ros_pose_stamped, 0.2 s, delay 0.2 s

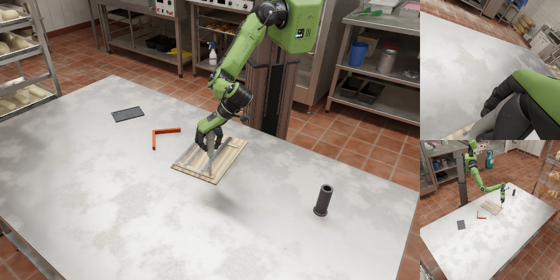R 465 -530 156, -3 -2 -100, -12 -99 2, 22, tips 16 20 124, 23 56 125, 6 57 125, -11 43 56. Base. Camera 1327 -780 845, -77 23 -59, 28 96 0
pose: {position: {x: 0.4652, y: -0.5302, z: 0.1556}, orientation: {x: 0.998, y: -0.059, z: -0.013, w: 0.009}}
gripper: {position: 0.0219}
thumb: {thumb_x: 0.0155, thumb_y: 0.0197, thumb_z: 0.1242}
index: {index_x: 0.0234, index_y: 0.0562, index_z: 0.1246}
middle: {middle_x: 0.0059, middle_y: 0.0570, middle_z: 0.1247}
ring: {ring_x: -0.0107, ring_y: 0.0430, ring_z: 0.0563}
base: {forward: 0.0000, left: 0.0000, turn_left: 0.000}

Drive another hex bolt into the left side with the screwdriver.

pose: {position: {x: 0.4670, y: -0.5276, z: 0.1580}, orientation: {x: 0.999, y: -0.043, z: -0.012, w: 0.012}}
gripper: {position: 0.0069}
thumb: {thumb_x: 0.0167, thumb_y: 0.0389, thumb_z: 0.1200}
index: {index_x: 0.0213, index_y: 0.0478, index_z: 0.1209}
middle: {middle_x: 0.0060, middle_y: 0.0490, middle_z: 0.1200}
ring: {ring_x: -0.0103, ring_y: 0.0432, ring_z: 0.0558}
